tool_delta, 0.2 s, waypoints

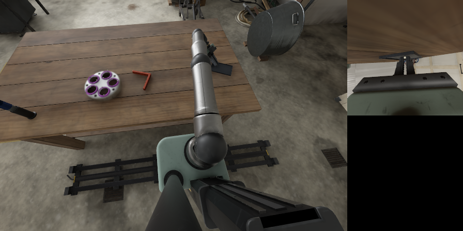R 305 610 681, 65 53 -54, 64 0 77, 6. Base. Camera 630, 0 91 40, 100 0 0

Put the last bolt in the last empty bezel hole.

R482499489500504500494 B500500500
